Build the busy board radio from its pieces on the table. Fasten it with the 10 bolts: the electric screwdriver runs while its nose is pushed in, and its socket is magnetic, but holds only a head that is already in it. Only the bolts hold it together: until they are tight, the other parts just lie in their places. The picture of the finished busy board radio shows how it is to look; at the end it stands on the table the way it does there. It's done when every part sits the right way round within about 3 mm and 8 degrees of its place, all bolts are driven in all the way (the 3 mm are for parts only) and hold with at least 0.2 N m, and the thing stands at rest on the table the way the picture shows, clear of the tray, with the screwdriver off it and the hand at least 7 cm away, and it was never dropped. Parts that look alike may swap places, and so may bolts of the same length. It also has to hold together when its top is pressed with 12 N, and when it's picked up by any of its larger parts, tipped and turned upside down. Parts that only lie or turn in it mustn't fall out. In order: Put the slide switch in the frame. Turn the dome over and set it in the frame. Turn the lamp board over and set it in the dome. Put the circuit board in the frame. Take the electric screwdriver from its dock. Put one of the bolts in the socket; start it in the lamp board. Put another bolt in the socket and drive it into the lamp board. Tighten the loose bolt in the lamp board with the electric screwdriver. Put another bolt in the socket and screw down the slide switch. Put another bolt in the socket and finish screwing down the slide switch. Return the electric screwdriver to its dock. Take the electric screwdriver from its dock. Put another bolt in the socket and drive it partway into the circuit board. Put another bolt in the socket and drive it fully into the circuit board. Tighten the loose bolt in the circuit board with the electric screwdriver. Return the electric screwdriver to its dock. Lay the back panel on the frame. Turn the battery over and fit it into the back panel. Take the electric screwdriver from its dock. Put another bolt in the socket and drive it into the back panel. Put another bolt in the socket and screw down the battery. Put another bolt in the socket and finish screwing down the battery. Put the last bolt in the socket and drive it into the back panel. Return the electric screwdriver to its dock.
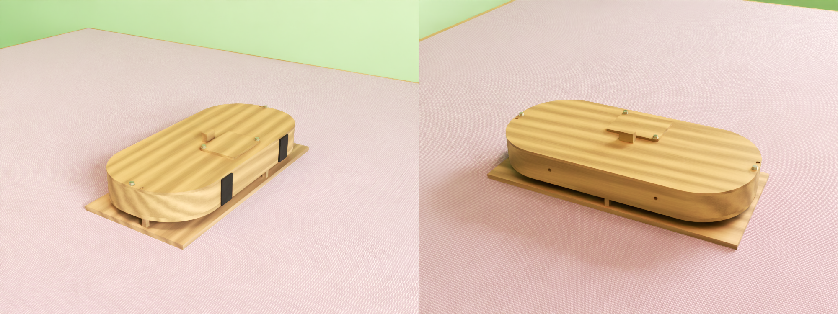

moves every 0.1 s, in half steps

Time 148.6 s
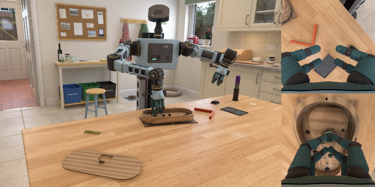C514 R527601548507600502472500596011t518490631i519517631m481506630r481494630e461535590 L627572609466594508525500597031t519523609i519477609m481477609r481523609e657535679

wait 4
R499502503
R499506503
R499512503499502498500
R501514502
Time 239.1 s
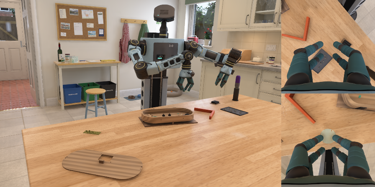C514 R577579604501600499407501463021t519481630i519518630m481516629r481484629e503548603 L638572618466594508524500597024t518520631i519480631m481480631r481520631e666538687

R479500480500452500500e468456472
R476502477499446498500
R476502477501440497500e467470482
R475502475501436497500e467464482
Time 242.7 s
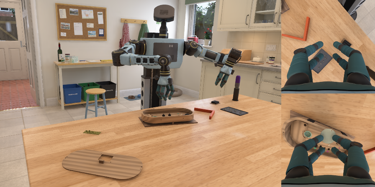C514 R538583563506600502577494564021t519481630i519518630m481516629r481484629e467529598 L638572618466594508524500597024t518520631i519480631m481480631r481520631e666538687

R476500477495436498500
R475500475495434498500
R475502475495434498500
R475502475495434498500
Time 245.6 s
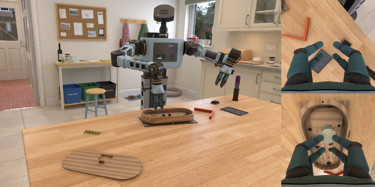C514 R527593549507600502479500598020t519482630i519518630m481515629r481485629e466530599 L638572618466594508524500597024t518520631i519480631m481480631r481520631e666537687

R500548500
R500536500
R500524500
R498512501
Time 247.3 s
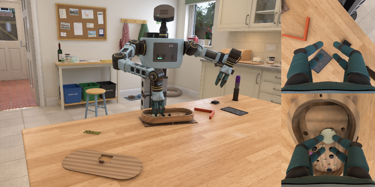C514 R528603548508600501479500598020t519482630i519518630m481515629r481485629e468534599 L638572618466594508524500597024t518520631i519480631m481480631r481520631e666537687

R499506503
hold
R499504503
hold
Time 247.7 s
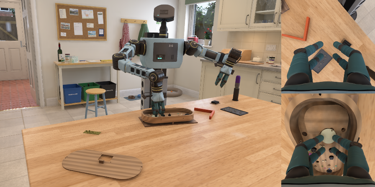C514 R528604549508600501479500598020t519482630i519518630m481515629r481485629e468535599 L638572618466594508524500597024t518520631i519480631m481480631r481520631e666537687

R498502501
hold
R497500502
hold
R497498502
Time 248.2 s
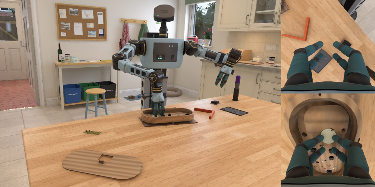C514 R528604549508600501479500598020t519482630i519518630m481515629r481485629e468535599 L638572618466594508524500597024t518520631i519480631m481480631r481520631e666537687

hold
hold
hold
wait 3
Rt500499500i500500499m500502501r500498501
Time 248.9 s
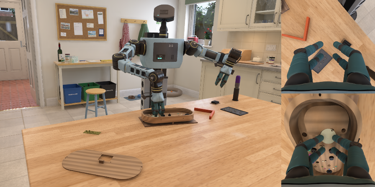C514 R528604548508600501479500598020t519482630i519518630m481515629r481485629e468535599 L638572618466594508524500597024t518520631i519480631m481480631r481520631e666537687

Rt500497500i500503500m500505501r500495501
Rt500496501i500505501m500507502r500493502
Rm500506501r500494501
hold
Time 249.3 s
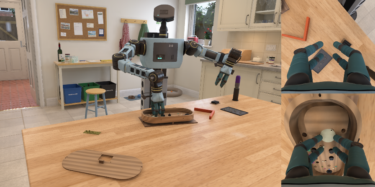C514 R528604549508600501479500598027t519478631i519521631m481521631r481479631e468535599 L638572618466594508524500597024t518520631i519480631m481480631r481520631e666537687

Rt500499500
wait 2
R498498501
R498492501
R498478501
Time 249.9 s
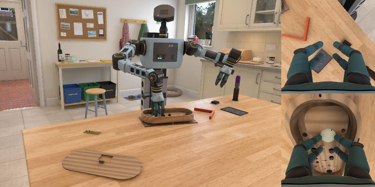C514 R528604548508600501479500598029t519477631i519522631m481523631r481477631e468535599 L638572618466594508524500597024t518520631i519480631m481480631r481520631e666537687

R498462501
R497440502
R497428502
R497434502
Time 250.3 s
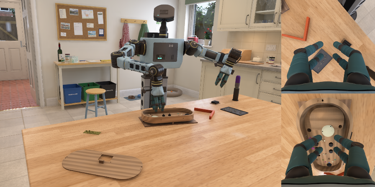C514 R527594548508600501479501598029t519477631i519522631m481523631r481477631e466532599 L638572618466594508524500597024t518520631i519480631m481480631r481520631e666537687

R498450501
hold
R499488503
hold
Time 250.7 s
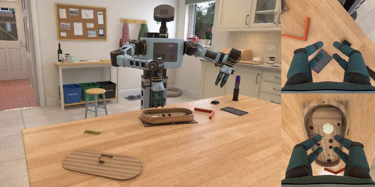C514 R527589548508600501479500598029t519477631i519522631m481523631r481477631e465529599 L638572618466594508524500597024t518520631i519480631m481480631r481520631e666537687

hold
hold
hold
R498500501
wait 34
B500498502
B502489509
B504474521
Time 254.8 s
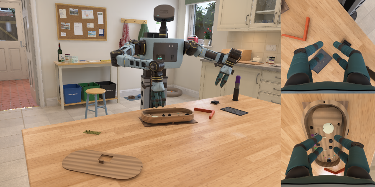C514 R528589548507600501478500598029t519477631i519522631m481523631r481477631e465529598 L638572618466594508523501597024t518520631i519480631m481480631r481520631e665537688

B507459534
B509448543
B510441548
B510440549
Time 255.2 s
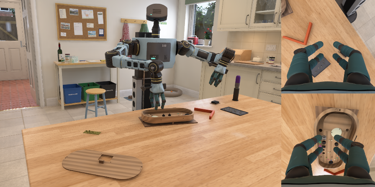C514 R526589540508600502469500595029t519477631i519522631m481523631r481477631e458530581 L629572620466594504514500599024t518520631i519480631m481480631r481520631e647537693

B510443547
B509451541
B507462532
B504477519
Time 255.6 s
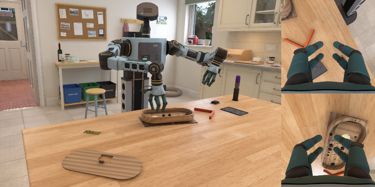C514 R526589528508600503456500590029t519477631i519522631m481523631r481477631e454529562 L616571621466594500500500600024t518520631i519480631m481480631r481520631e628537696

hold
hold
hold
hold
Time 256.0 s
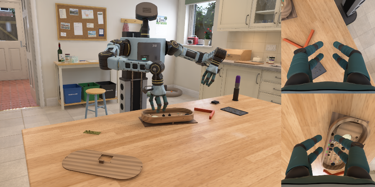C514 R527589527507600503455501589029t519477631i519522631m481523631r481477631e454529560 L616572622465594499499501600024t518520631i519480631m481480631r481520631e626537697

hold
hold
hold
hold
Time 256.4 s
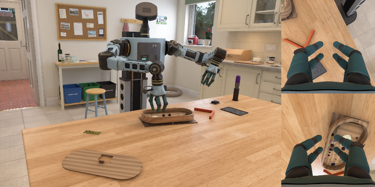C514 R526589527507600503455500589029t519477631i519522631m481523631r481477631e453529560 L616572622465594499499500600024t518520631i519480631m481480631r481520631e626537696

hold
hold
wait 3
R497498502500502500500t500501500i500499500m500499500r500501500
R487500498500510500500t500508498i500489497m500489497r500511497
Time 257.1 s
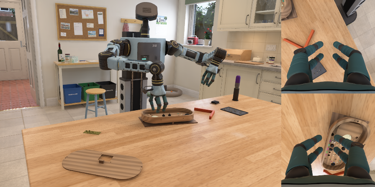C514 R526589527507600503455500589029t519477631i519522631m481523631r481477631e453529560 L616572622465594499499500600024t518520631i519480631m481480631r481520631e626537697

R474502494501522502500t500516495i500476491m500476491r500524491
R455504489504544503500t500523489i500466482m500466482r500534482
R434504484504564503500t500496502i500506502m500506502r500494502
R408504478505588504500
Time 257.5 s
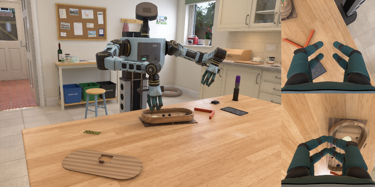C514 R520590525507600503476499597000t519491626i519503624m481506625r481494626e448530561 L616572622465594499499500600024t518520631i519480631m481480631r481520631e626537697

R389506473506604506500
R380504471506612506500
R381502468506614506500t500498500
R384504469506616506500e438486521
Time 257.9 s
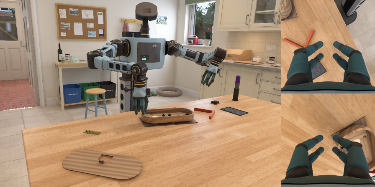C514 R500591521506600502538496592023t519480631i519519631m481520631r481480631e435529564 L616572622465594499499500600024t518520631i519480631m481480631r481520631e626537697

R386508468506616506500
R386510468506616506500
R387510470506616506500
R384512469503616505500
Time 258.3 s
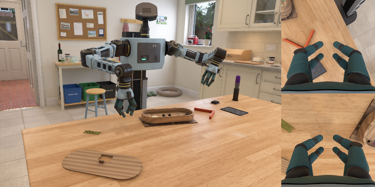C514 R480592516504600502589495546024t519480631i519520631m481520631r481480631e425527569 L616572622465594499499500600024t518520631i519480631m481480631r481520631e626537696

R382512465503618505500
R381510464503618505500
R384508464503616505500
R384510469501616506500
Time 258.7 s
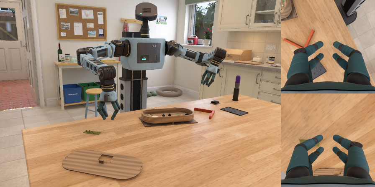C514 R460594510503600502597498477024t519480631i519520631m481520631r481480631e419526572 L616572622465594499499500600024t518520631i519480631m481480631r481520631e626537696

R385510471500616504500e482490513
R387508474498616505500
R390504475498612505500
R401502475500602504500
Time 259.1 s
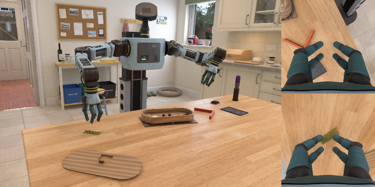C514 R441596505501600501561500420024t519480631i519520631m481520631r481480631e416525574 L616572622465594499499500600024t518520631i519480631m481480631r481520631e626537696

R417500478499586503500
R438500484498564501500
R458500491497542504500
R477500497
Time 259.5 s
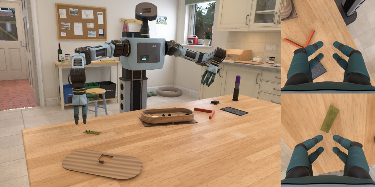C514 R429597501501600501521501402024t519480631i519520631m481520631r481480631e417525574 L616572622465594499499500600024t518520631i519480631m481480631r481520631e626537696

R491500500498508501500
hold
R501498502
hold
hold
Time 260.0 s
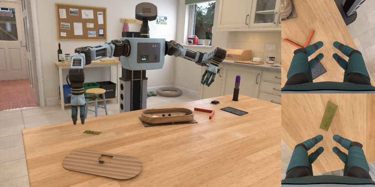C514 R428597501501600500518500402024t519480631i519520631m481520631r481480631e417525574 L616572622465594499499500600024t518520631i519480631m481480631r481520631e626537696

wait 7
R502498503500502500500
R512502505500508500500
R525506507500516500500
R546514509500530500500
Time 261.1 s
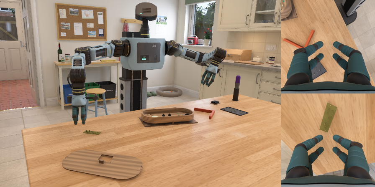C514 R429597501501600500515500401024t519480631i519520631m481520631r481480631e417525574 L616572622465594499499500600024t518520631i519480631m481480631r481520631e626537696

R562520509500540500500
R572530510500546500500
R568536510500544500500
R552538510500534500500
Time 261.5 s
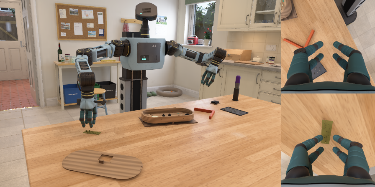C514 R441602502500600500489500401024t519480631i519520631m481520631r481480631e419528573 L616572622465594499499500600024t518520631i519480631m481480631r481520631e626537696

R532536507500524500500
R515526506
R503516505
hold
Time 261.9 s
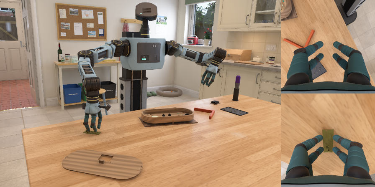C514 R445607503500600500479501402024t519480631i519520631m481520631r481480631e421530572 L616572622465594499499500600024t518520631i519480631m481480631r481520631e626537696

hold
hold
R501500502
hold
hold
